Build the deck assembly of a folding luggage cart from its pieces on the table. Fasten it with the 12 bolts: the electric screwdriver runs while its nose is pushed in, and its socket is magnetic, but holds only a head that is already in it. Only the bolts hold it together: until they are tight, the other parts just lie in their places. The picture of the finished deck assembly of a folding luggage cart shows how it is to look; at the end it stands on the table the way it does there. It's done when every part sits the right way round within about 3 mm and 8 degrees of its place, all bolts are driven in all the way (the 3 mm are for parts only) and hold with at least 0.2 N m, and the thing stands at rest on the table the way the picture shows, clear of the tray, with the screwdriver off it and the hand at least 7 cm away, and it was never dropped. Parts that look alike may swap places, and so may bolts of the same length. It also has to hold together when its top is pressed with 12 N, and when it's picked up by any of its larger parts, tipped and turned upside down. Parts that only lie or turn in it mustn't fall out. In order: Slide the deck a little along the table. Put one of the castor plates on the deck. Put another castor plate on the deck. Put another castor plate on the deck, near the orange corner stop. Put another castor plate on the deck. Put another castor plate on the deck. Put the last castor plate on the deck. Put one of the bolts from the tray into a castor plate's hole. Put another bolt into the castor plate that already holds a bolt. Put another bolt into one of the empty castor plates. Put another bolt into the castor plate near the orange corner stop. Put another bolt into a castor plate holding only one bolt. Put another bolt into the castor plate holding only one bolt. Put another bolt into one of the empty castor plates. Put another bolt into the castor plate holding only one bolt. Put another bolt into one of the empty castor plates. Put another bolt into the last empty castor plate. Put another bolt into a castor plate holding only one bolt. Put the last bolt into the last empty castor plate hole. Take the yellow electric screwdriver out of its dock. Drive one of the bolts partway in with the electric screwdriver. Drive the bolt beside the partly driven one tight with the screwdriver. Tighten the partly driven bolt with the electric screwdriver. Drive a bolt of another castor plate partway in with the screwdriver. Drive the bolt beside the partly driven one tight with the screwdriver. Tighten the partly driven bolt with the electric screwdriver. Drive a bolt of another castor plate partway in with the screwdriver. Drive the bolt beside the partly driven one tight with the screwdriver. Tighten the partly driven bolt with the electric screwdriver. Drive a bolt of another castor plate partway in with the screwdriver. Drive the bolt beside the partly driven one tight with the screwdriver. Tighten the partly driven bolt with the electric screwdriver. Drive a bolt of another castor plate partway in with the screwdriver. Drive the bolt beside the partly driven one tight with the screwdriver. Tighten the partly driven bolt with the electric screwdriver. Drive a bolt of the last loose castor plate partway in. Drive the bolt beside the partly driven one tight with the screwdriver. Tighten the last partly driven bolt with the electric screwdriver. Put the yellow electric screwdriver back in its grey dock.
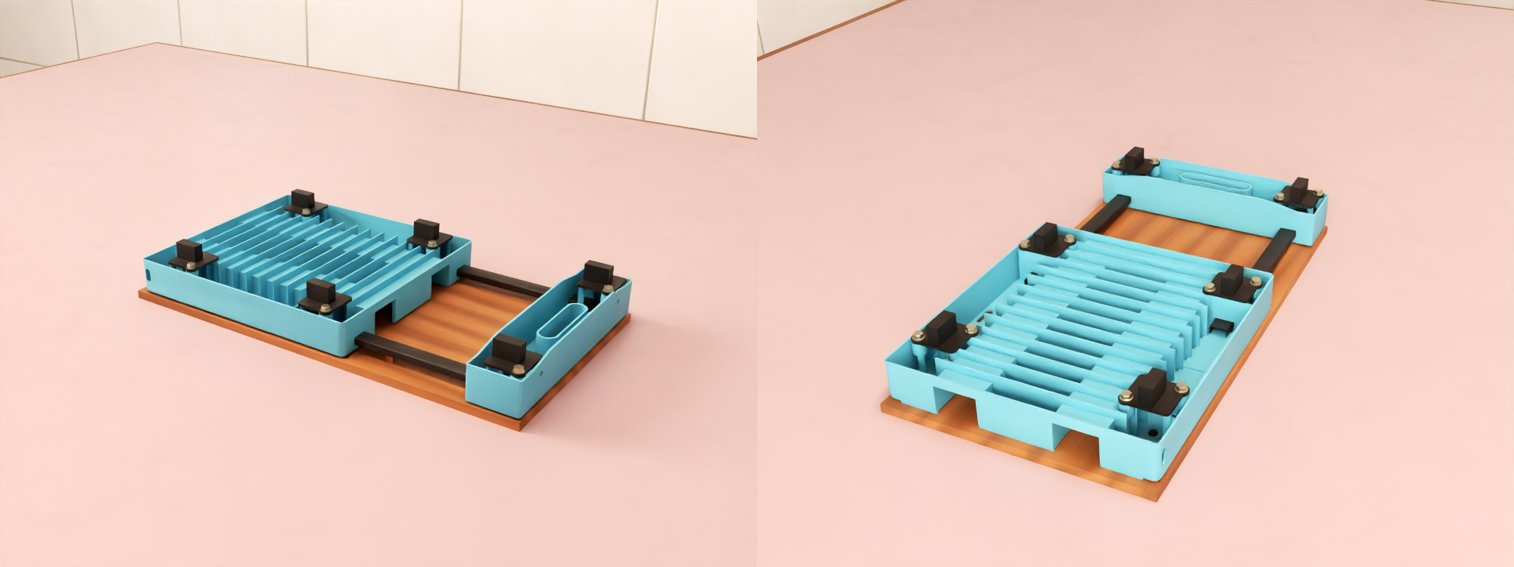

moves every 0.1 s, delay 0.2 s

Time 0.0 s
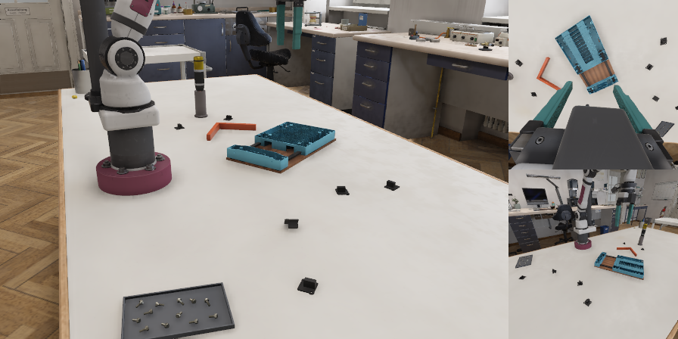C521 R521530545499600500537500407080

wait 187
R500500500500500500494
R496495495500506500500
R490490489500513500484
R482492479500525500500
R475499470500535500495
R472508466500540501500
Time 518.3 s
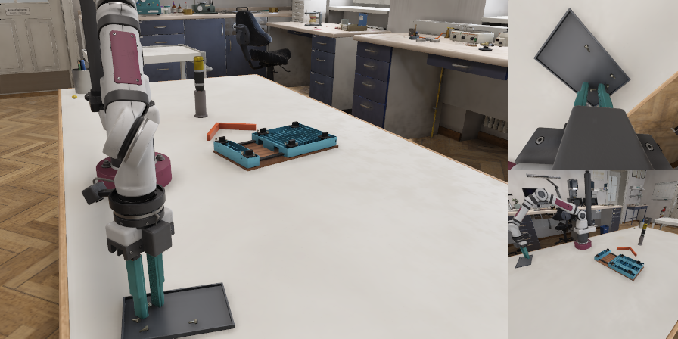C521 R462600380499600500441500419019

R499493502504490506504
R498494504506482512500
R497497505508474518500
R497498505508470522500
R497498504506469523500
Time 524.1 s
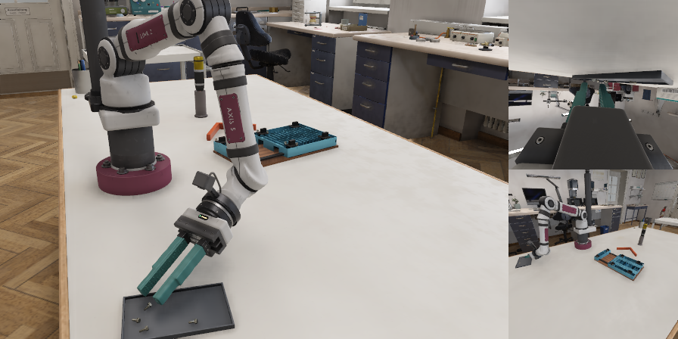C521 R462596381446540426581499441023

R500504499
hold
R500502500
R500502500500499500495
hold
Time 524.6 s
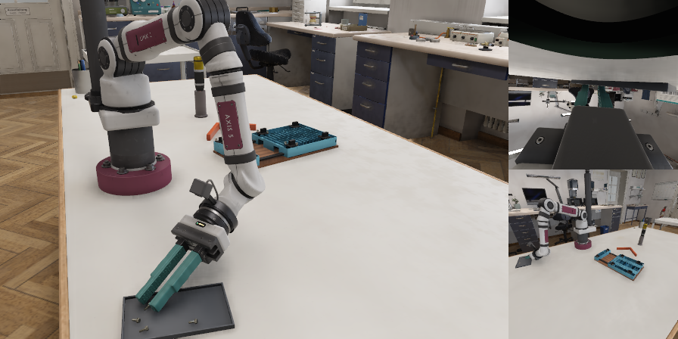C521 R461598380446539425581499442018

R500502500501500500496
hold
R500502500501500500497
hold
hold
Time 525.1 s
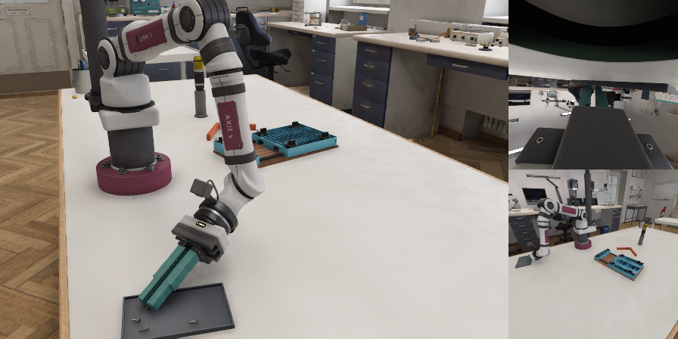C521 R461598380447539425581500442007

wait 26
R499498500
R500494500
R504490501504499497500
R511489504510498493500
R525491507512496492500
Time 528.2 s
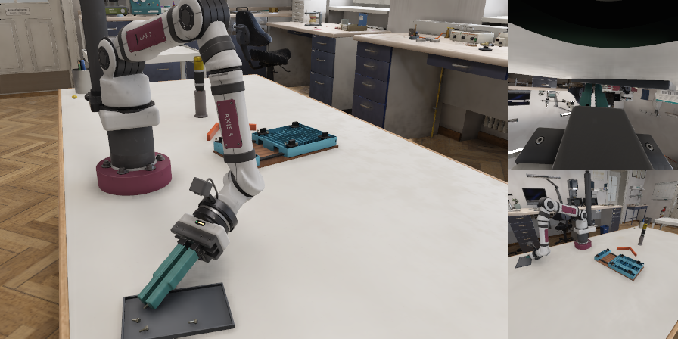C521 R461597380447540425582500442006

R542494510510493494500
R552496514508491495500
R555497517507490496500
R554496520507490496500
R553497523508490496500
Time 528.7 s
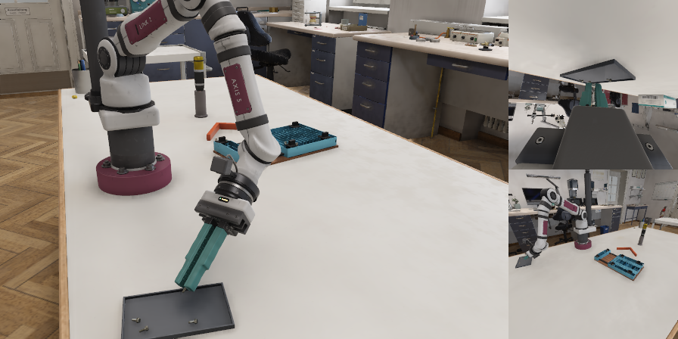C521 R477593384459557429587500450006

R552497526508490496500
R551497528508490497500
R549496531508490497500
R548496534508490497500
R545496537508491497500
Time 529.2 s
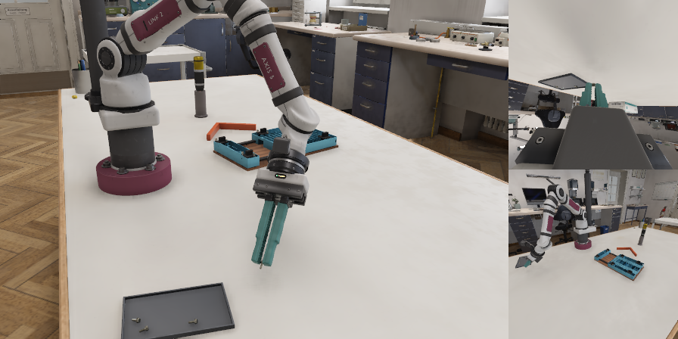C521 R505591397475568431594500466006

R542497540508491498500
R538497543508490498500
R536498545509490498500
R535498546509491499500
R534497548509491499500
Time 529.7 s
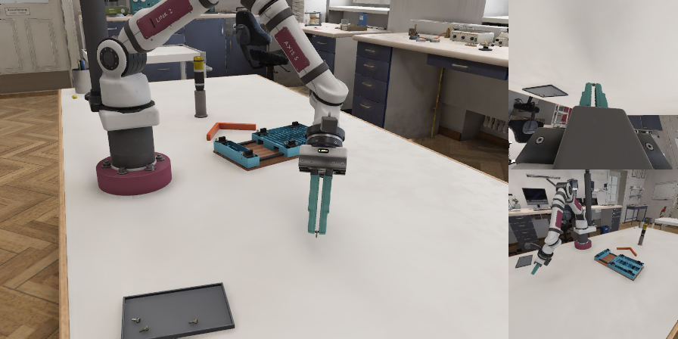C521 R527589416489577438598500482006

R532498549509490499500
R531498550509490499500
R530499550509491500500
R529499551509491500500
R527500552510491500500
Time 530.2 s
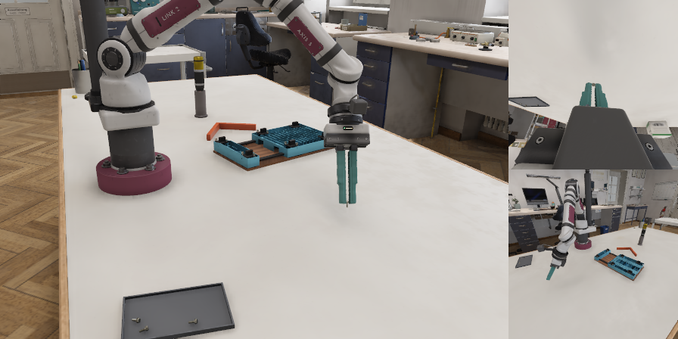C521 R545588441500586449600499499006

R525500553510491501500
R523501553510491501500
R522501554510491501500
R518502555509491502500
R514502557509491502500
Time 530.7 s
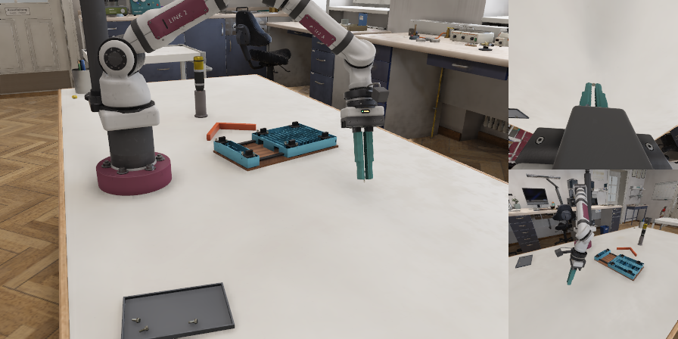C521 R559587468506593463599500515006

R510502558510491502500
R507501558510491502500
R504501558509491503500
R502501558509491503500
R499501557509491503500
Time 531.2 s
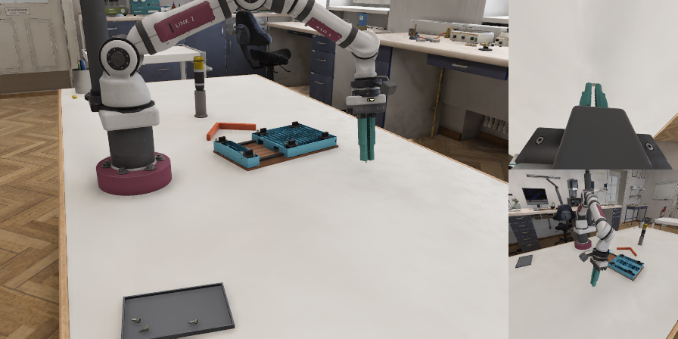C521 R566588497507598479595500530006

R497501557509492503500
R494501558509492504500
R491501558509491504500
R488500558508491504500
R486500557508492504500
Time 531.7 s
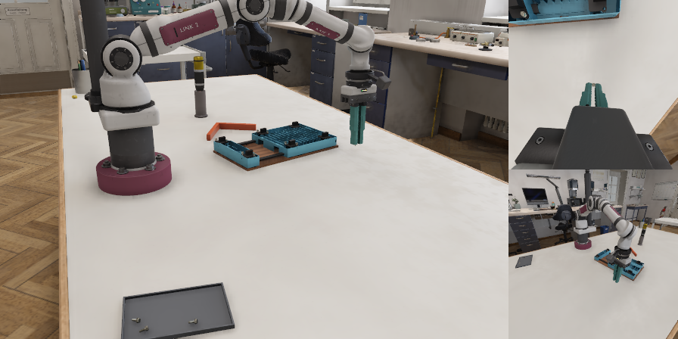C521 R565588527503600494589500545006

R487501549507494504500
R489502537506495504500
R493503522504497503500
hold
R499501502
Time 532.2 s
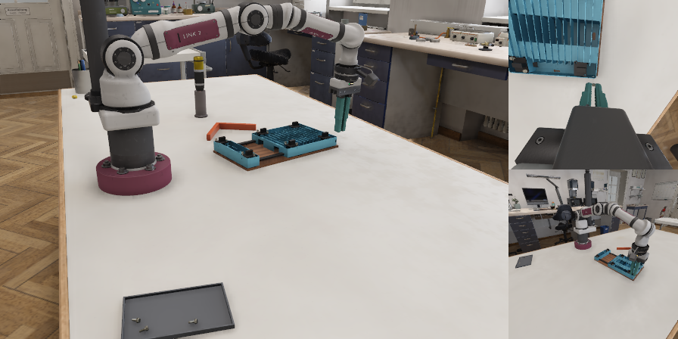C521 R559588553497600506583499556006

R500500500501500500500
R500500500
hold
hold
hold
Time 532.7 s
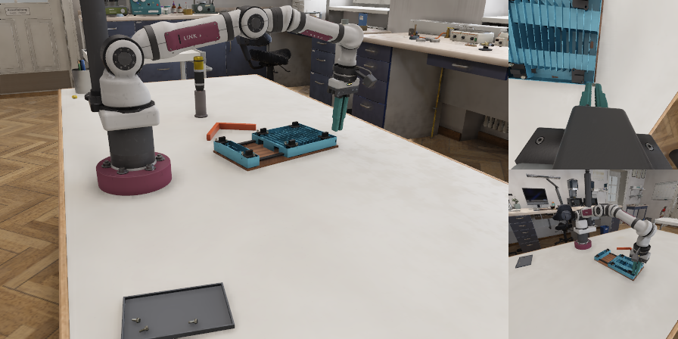C521 R559589555496600508582499557006

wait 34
R497501498
R492502494
R490501491
R489501490
R492502493
R496503497
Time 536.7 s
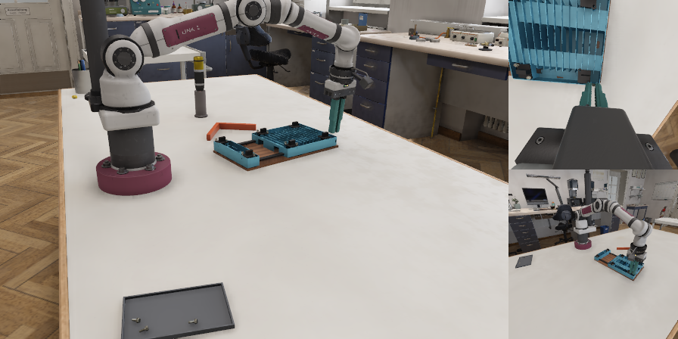C521 R556589553496600508582499557006

hold
hold
hold
hold
hold
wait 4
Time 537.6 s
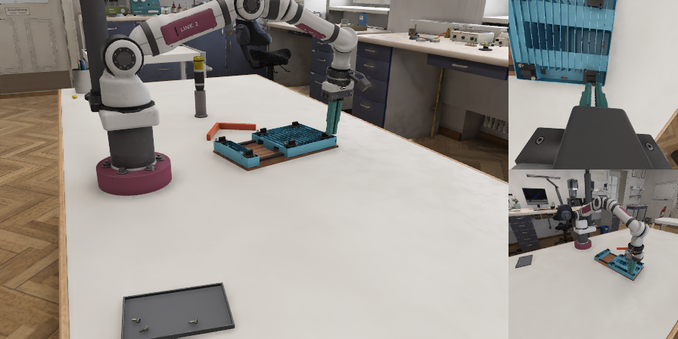C521 R554590551496600508582499557006

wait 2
R500501500
R500502500
R500503500
R501503500
R501502500
R500502500
R500503500
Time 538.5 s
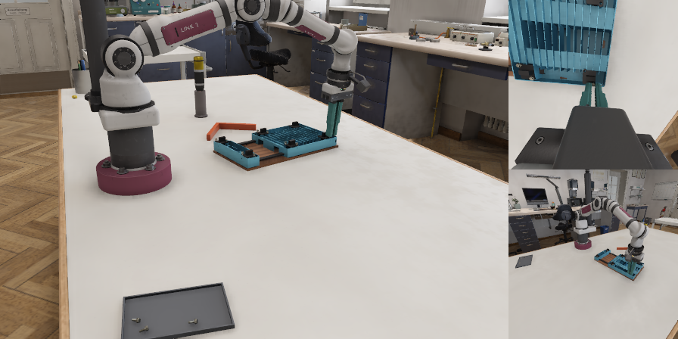C521 R554591551496600508582499557006

R500503500
R500503500
R500503501
R500503501
hold
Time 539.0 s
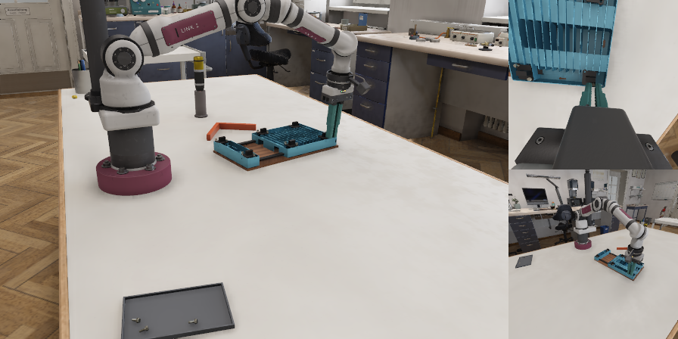C521 R554592551496600508582499557006

R500503500
hold
hold
hold
hold
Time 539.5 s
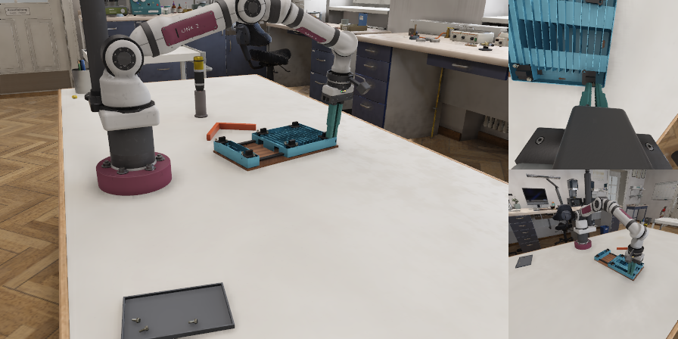C521 R554592552496600508582499557006

hold
hold
hold
hold
hold
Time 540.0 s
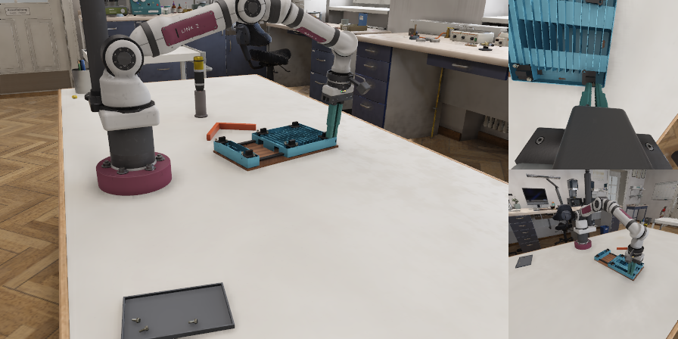C521 R554592552496600508582499557006

hold
hold
hold
hold
hold
